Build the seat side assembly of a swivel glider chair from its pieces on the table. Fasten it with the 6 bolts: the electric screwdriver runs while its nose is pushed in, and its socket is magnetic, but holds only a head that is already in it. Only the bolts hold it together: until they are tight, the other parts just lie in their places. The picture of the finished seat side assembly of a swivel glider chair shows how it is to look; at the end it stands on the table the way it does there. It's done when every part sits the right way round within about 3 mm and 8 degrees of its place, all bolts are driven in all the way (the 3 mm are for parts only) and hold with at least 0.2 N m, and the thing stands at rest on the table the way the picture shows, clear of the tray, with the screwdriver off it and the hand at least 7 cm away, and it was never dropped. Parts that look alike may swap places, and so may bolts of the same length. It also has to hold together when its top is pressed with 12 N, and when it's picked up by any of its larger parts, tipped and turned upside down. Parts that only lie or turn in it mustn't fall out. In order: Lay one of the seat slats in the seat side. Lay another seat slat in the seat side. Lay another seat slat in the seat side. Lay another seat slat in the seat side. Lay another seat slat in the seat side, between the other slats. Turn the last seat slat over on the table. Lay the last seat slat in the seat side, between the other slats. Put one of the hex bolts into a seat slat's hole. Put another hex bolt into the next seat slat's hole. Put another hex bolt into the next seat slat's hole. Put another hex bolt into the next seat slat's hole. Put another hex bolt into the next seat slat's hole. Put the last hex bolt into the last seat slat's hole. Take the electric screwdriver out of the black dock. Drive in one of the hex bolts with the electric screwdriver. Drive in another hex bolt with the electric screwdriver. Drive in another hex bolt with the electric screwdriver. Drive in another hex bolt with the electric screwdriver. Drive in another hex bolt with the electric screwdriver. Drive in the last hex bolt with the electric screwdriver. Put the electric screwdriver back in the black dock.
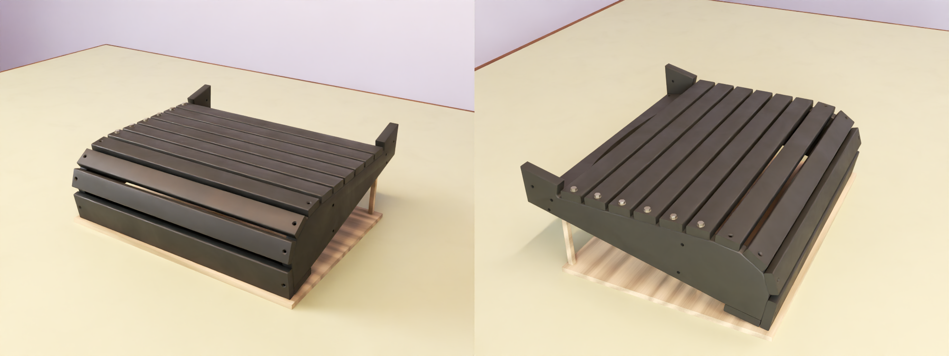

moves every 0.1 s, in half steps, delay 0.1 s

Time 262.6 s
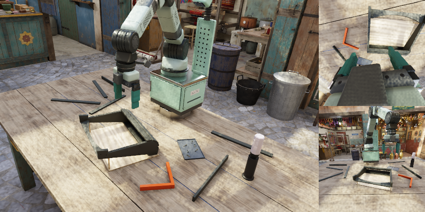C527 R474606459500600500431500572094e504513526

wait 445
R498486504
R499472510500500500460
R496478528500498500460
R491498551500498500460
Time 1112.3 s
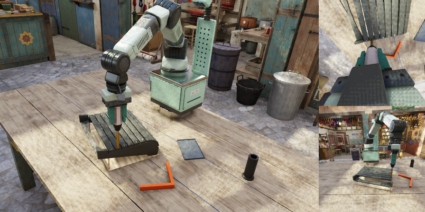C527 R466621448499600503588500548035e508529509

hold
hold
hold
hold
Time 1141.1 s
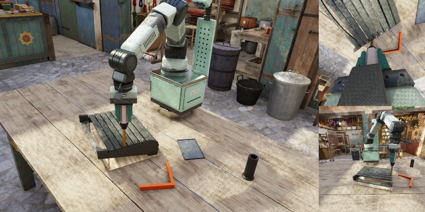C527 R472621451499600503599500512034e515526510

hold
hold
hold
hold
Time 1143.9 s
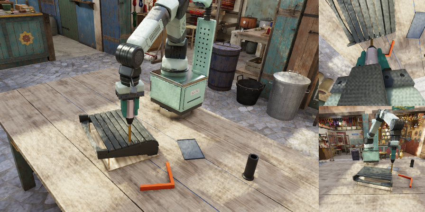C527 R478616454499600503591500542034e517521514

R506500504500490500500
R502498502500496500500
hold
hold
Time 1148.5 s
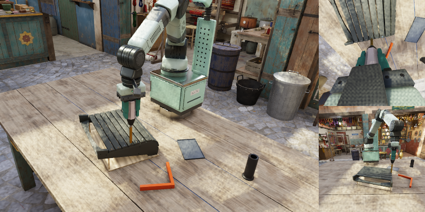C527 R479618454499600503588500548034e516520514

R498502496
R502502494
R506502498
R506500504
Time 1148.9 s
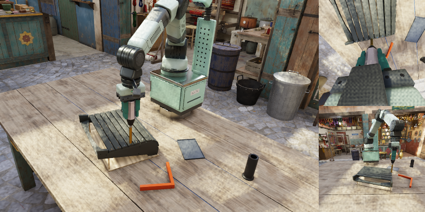C527 R479618453499600503588500548034e516521514

R504500506
R498500506
R496500504
R494500500
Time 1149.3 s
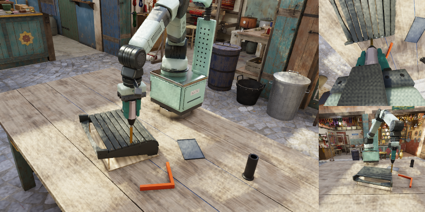C527 R479618454498600502588500548034e517520515

R496500496
R498500494
R504500494
R506500496
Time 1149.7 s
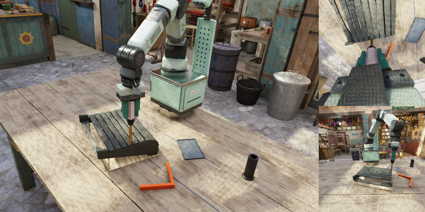C527 R478618454499600504588499548034e516521514

R506500500
R504500504
R500500506
R496500504
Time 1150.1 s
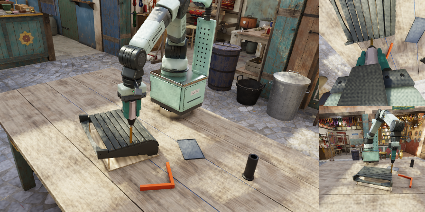C527 R479618454498600503588501548034e517520514

R494500500
R496500496
hold
R502500498
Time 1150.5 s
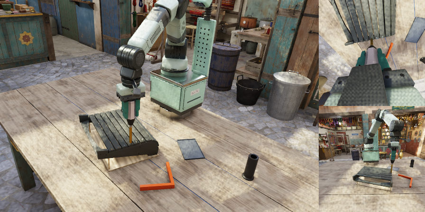C527 R478618454499600503588500548034e516520514

hold
R502500500
hold
hold
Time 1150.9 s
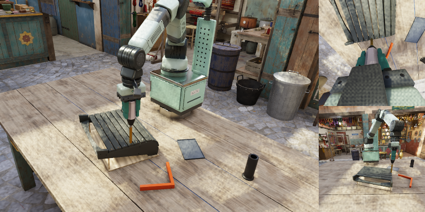C527 R479618454498600503588500548034e517520514

hold
hold
hold
hold
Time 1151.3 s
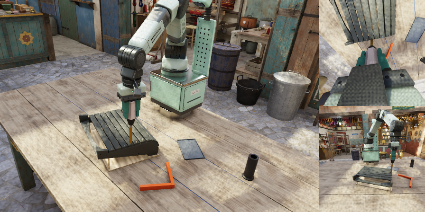C527 R479618454498600503588500548034e517520514

hold
hold
R500500500500502500500
R498500502500506500500
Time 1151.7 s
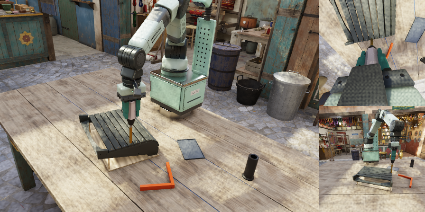C527 R479618454498600503588500548034e517520514

R496500502498508498500
R496500498498508500500
R500498494500508500500
R502500494500508502500
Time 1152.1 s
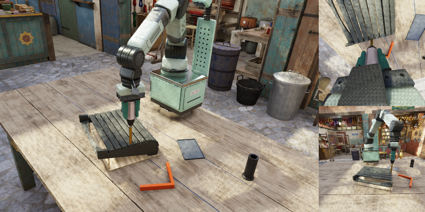C527 R478618454499600503590500543034e516520514

R504500496500508502500
R504500500498506500500
R504500502496508500500
R502500504498508498500
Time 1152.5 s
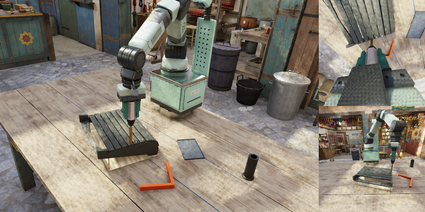C527 R479618454498600503593500537034e518521513

R500500504500508498500
R496500504500508498500
R496500500500508498500
R496500496502508500500
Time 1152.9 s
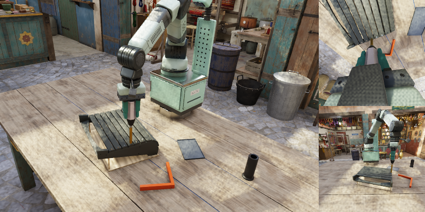C527 R478618454499600502595500532034e518521514

R498500496502508500500
R500500496500508500500
R504500498498508502500
R506500500498506502500
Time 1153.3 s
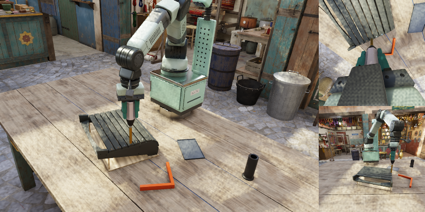C527 R478618454500600504597499525034e517522513

R504500502498506500500
R500500504498508498500
R498500504500508498500
R496500502500508498500
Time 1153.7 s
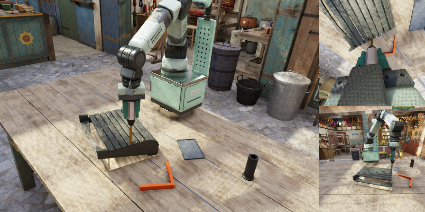C527 R479618454499600502598501520034e519521513

R496502500500508498500
R500500498502508500500
R502500498502508500500
R502500500500508500500
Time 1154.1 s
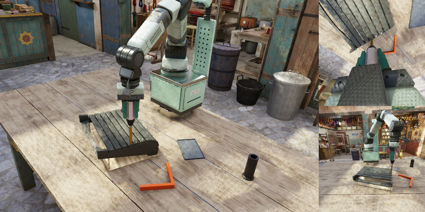C527 R478618454499600503599500514034e518521513

R500500500
hold
hold
R500500500500500500500
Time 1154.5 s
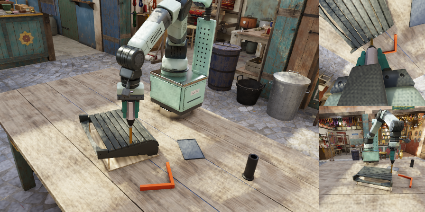C527 R478618454500600503599500512034e519522513

hold
hold
hold
hold
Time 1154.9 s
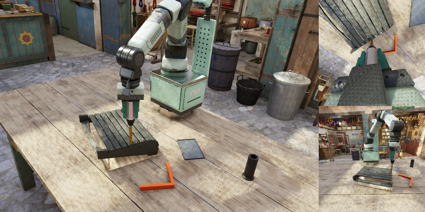C527 R478618454499600503599500512034e519522513

hold
R500504500
R500506500
hold
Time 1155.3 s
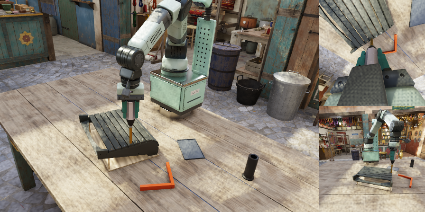C527 R478619454499600503599500512034e519522513

hold
R500506500
hold
R500506500
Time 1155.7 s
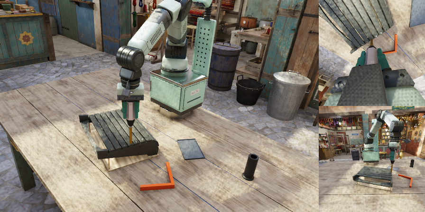C527 R478619454500600503599500512034e519522512

R500506500
R500508500
hold
hold
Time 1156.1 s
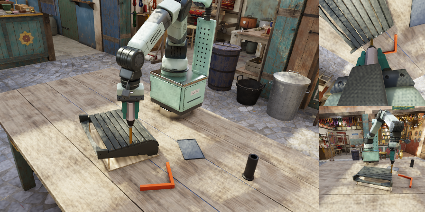C527 R478619454500600503599500512034e519522512

hold
hold
hold
R500508500
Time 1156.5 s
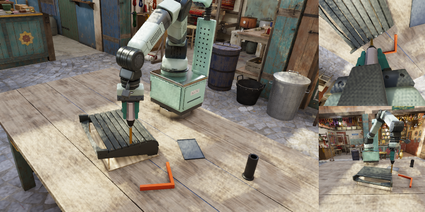C527 R478619454500600503599500512034e519522512

hold
hold
hold
hold
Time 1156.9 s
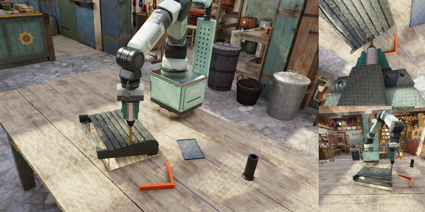C527 R478619454500600503599500512034e519522512

hold
hold
hold
hold
